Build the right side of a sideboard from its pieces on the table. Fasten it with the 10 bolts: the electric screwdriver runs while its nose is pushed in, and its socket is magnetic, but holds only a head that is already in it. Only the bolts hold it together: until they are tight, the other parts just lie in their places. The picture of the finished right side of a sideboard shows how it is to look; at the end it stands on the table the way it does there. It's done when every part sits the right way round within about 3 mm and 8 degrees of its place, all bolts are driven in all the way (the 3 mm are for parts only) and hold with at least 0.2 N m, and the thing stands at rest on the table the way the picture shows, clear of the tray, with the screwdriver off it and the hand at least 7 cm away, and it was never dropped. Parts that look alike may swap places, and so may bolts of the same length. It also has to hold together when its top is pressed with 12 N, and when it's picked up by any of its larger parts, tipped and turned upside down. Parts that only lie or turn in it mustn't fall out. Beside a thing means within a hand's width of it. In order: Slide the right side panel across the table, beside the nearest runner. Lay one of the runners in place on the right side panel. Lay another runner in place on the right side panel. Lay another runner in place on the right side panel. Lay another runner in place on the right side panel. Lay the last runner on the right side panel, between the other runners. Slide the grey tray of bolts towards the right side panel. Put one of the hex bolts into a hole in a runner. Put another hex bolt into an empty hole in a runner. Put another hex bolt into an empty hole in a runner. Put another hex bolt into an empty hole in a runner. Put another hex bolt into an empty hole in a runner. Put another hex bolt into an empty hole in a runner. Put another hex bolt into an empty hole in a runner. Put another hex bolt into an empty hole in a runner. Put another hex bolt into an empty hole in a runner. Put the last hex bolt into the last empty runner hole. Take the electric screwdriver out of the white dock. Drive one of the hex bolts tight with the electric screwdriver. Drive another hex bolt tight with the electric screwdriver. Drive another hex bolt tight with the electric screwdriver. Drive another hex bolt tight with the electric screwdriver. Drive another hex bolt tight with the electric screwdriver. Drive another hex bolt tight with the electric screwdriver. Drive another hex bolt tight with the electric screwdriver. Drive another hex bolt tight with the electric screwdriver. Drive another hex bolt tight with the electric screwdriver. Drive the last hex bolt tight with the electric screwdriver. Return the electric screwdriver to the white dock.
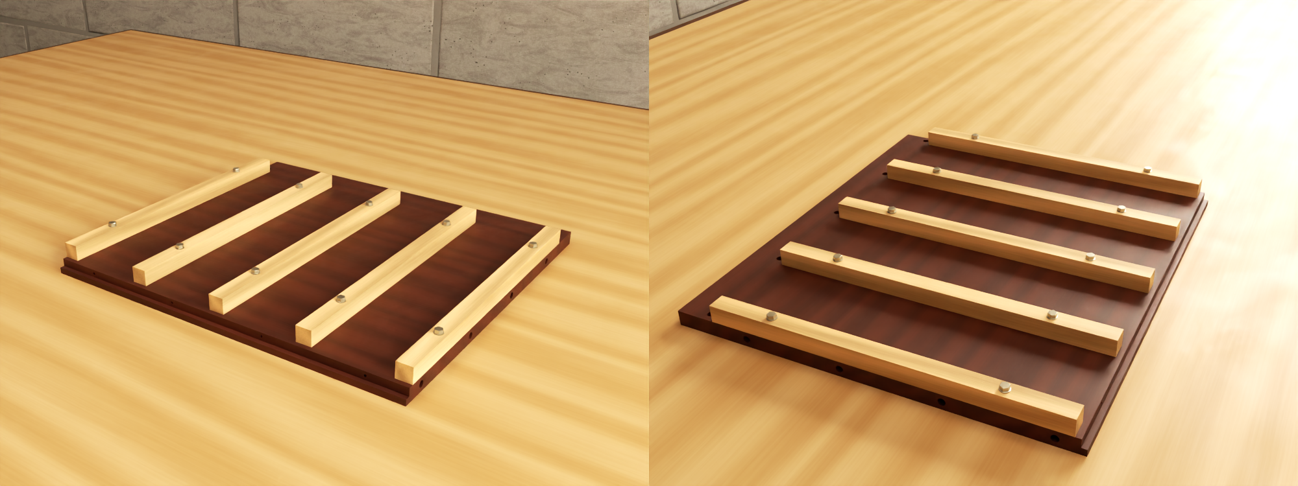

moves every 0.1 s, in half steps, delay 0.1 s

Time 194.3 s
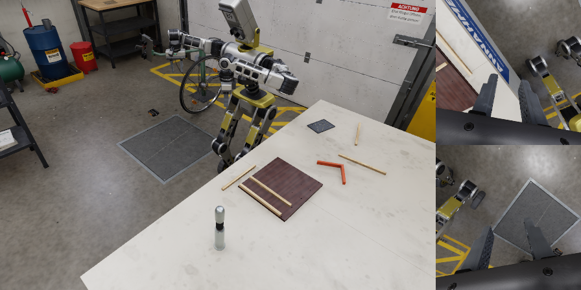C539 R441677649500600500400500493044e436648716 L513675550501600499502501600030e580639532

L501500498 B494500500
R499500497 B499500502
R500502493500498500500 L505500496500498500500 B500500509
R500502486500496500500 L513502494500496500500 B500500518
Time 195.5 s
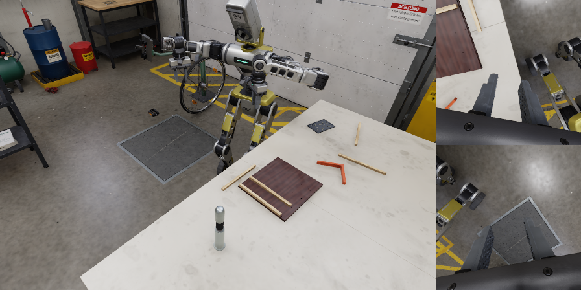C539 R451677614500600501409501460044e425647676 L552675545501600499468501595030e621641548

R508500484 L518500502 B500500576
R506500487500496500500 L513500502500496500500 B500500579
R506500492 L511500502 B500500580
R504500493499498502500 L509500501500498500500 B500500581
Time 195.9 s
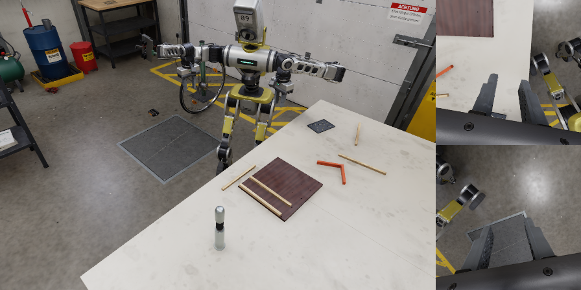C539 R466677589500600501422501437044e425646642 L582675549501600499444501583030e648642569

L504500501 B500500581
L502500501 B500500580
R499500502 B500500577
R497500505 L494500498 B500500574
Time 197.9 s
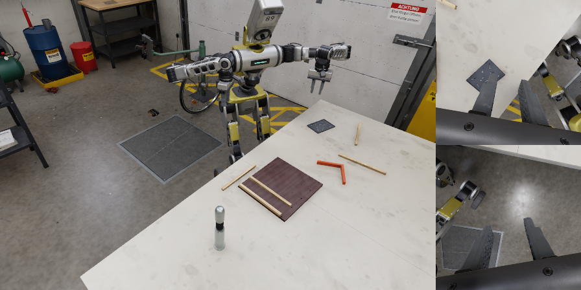C539 R512677554500600501465500406044e449648577 L632675578502600501410501543030e676640631

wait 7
L503502499500500500514
L513510499498500496500e503494509
L528522497496500492500e507492519
L549538494494500487500
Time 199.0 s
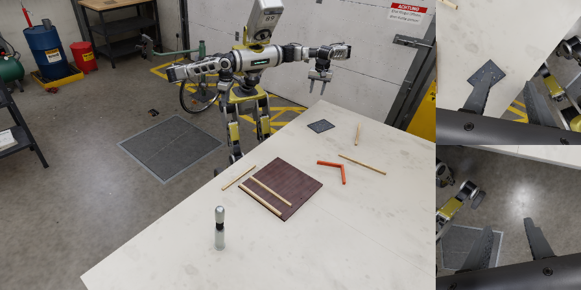C539 R512677554500600501465500406044e449648577 L633676578503600500410503543044e676640632

L566552491490500482500
L578560491490500479500
L580560491490500479500
L581560489488500478500
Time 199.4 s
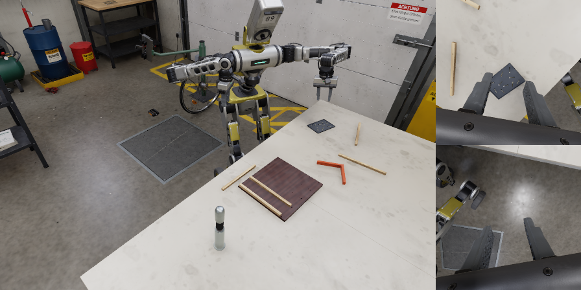C539 R512677554500600501465500406044e449648577 L647686576515599494411516543044e680643638

L579562490488500478500
L579560492488500478500
L579558492488500478500
L579558492488500478500
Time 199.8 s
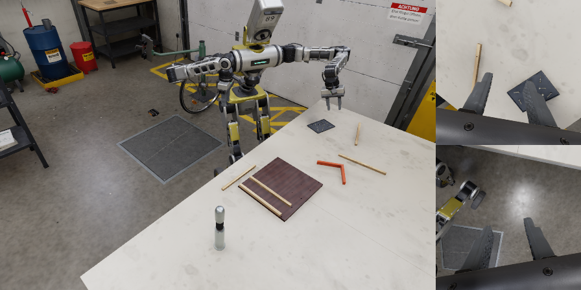C539 R512677554500600501465500406044e449648577 L667701574533593486416536540044e683651647

L578558491488500478500
L574556494487500480500
L565552495489500481500
L551540495493498486500
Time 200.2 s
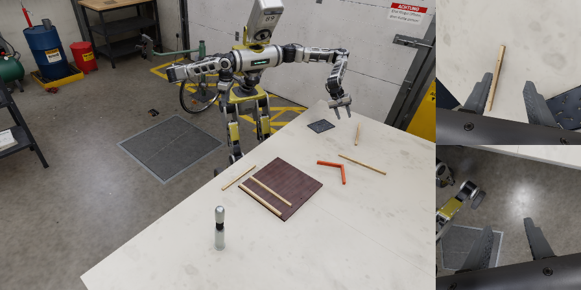C539 R512677554500600501465500406044e449648577 L682713573546586479422551538044e684654651

L535526494494498491500
L517512497496500495500
hold
hold
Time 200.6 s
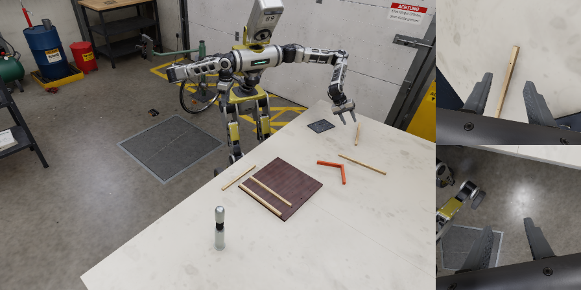C539 R512677554500600501465500406044e449648577 L690719573553581476427558535044e684657652

L500500500
hold
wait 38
L504502501501500503490
L513512502505500511500
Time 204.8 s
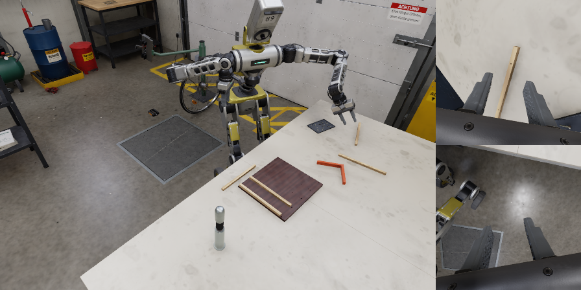C539 R512677554500600501465500406044e449648577 L690719573553581476427558535043e684657652

L528528504511500519500
L543544507517502533500
L554554512521502540500
L557556511522502543500
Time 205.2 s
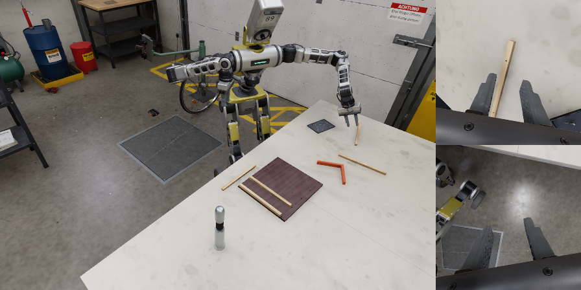C539 R512677554500600501465500406044e449648577 L697726574536592484417539540034e684658653

L552554508522502543500
L542552506518502538500
L532550507515500532500
L523548505508500520500
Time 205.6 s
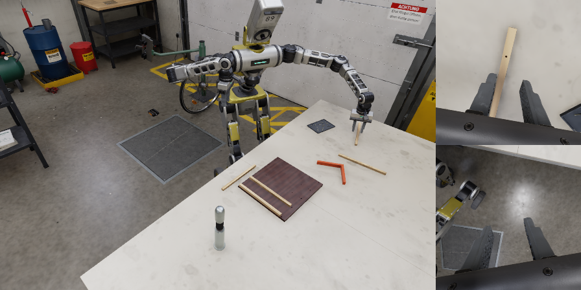C539 R512677554500600501465500406044e449648577 L707738576506600499411506544034e682662644

L515548503
L509542501
L504534501
L503520499
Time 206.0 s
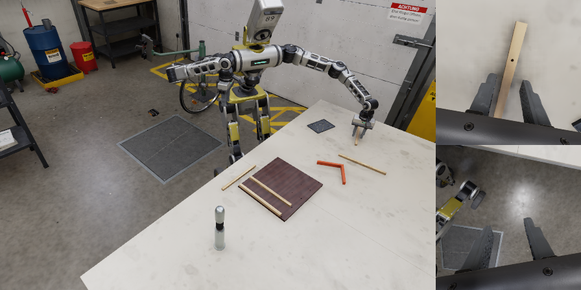C539 R512677554500600501465500406044e449648577 L710748577499600501411499545034e678668636

L502508501501500498466
hold
hold
hold
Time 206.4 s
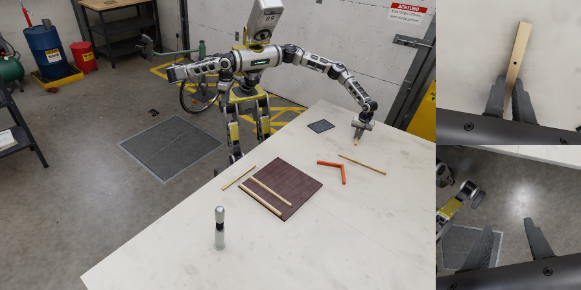C539 R512677554500600501465500406044e449648577 L710750577500600502411499545011e678669635

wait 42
L500500500
L500490500
L500474500
L497450498
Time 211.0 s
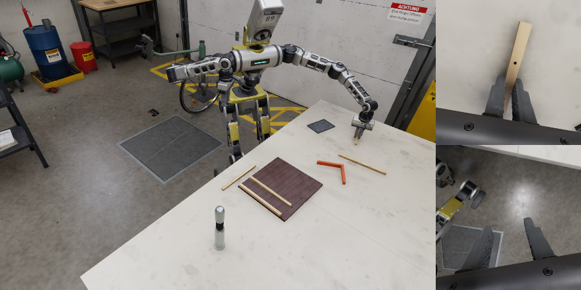C539 R512677554500600501465500406044e449648577 L710747577500600501410500545011e678668636

L491430492
L473430480500514500500e507462504
L453442469500536500500
L435462460500548500500
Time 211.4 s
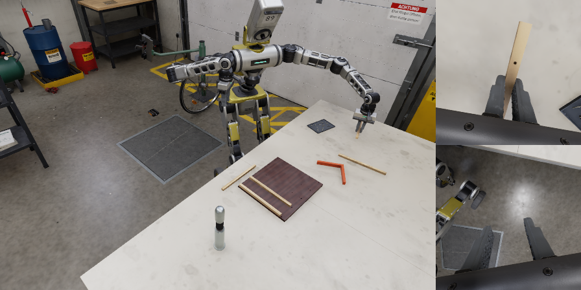C539 R512677554500600501465500406044e449648577 L704733573501600501417500556011e680661638

L424480455502552501500
L419488449500552500500
L417490448500550500500
L420492447500550500500
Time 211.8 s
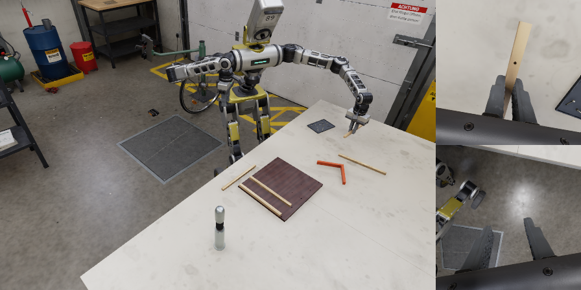C539 R512677554500600501465500406044e449648577 L690730563501600501440500580011e678660633

L420492447500552500500
L422492448500552500500
L423492449500550500500
L425492450500550500500
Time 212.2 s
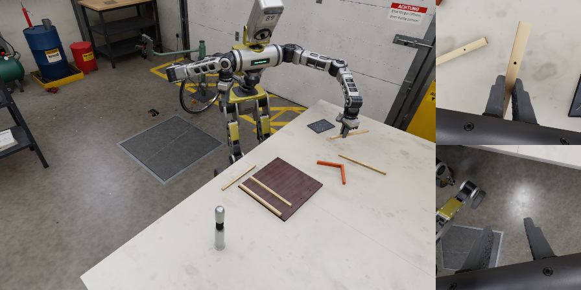C539 R512677554500600501465500406044e449648577 L672728551501600501476499597011e673660623

L424490448500550500500
L425492450498548499500
L429494455498546499500
L444496465500536500500
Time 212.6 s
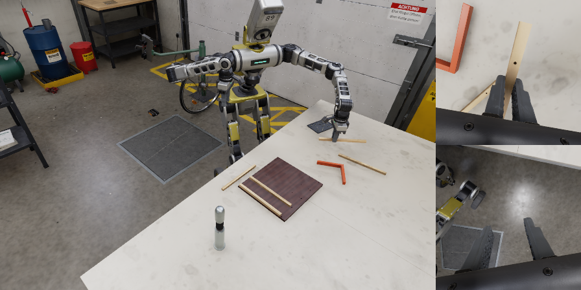C539 R512677554500600501465500406044e449648577 L654726539502600500518499598011e662660610

L461496476500524500500
L480498487500514500500
L493498496
hold
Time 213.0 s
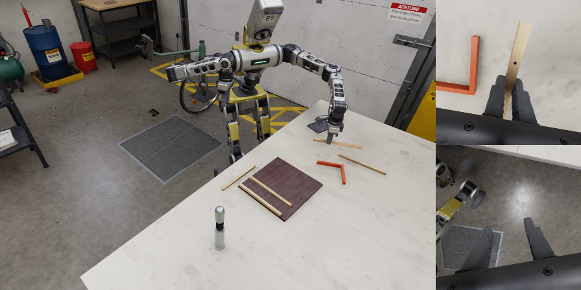C539 R512677554500600501465500406044e449648577 L649725535502600500530499596011e658660606

hold
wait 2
B500500499
R496500502 L495500497 B500500492
R487500506500504500500 L484500487500504500500 B500500480
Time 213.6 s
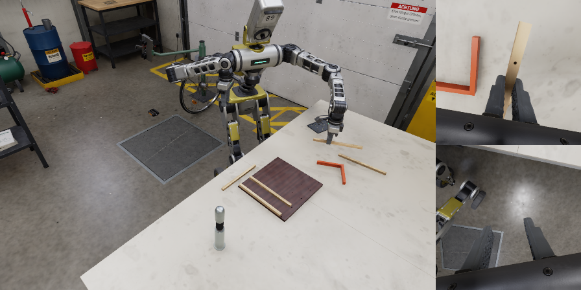C539 R512677554500600501464500407044e449648577 L648725535502600500530499596011e658660606

R471500512500508500500 L466500475500508500500 B500500465
R462500518500510500500 L449500469500510500500 B500500452
R461500522500512500500 L443500470498512499500 B500500441
R467500521500510500500 L450500474498510499500 B500500434
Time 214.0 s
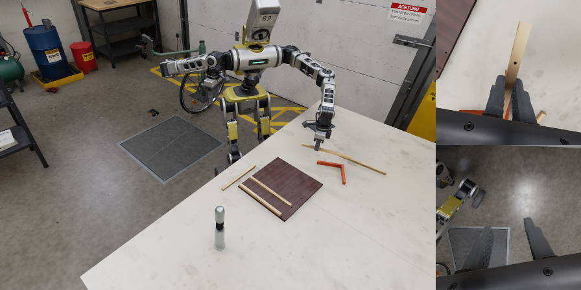C539 R491677566500600501445500417044e434649601 L620726518502600500549499587011e640661586

R473500518500508500500 L460498481500508500500 B500500429
R483500515500506500500 L469498489500506500500 B500500428
R491500511500504500500 L483500496 B500500429
R498500503 L498500499 B500500434
